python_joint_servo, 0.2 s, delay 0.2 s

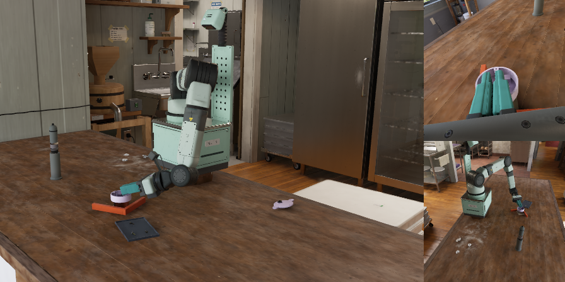R joints -60 73 -12 98 -57 66 -15, 395 135 73, 47 -82 -32, -87 -50 1, 6. Camera 1214 1442 597, -66 -71 -23, -74 68 1
arm.servo_j([-1.043, 1.276, -0.208, 1.707, -1.002, 1.155, -0.267])
arm.gripper.move(0.006)

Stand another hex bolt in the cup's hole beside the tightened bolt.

arm.servo_j([-1.042, 1.278, -0.208, 1.705, -1.002, 1.155, -0.267])
arm.gripper.move(0.011)
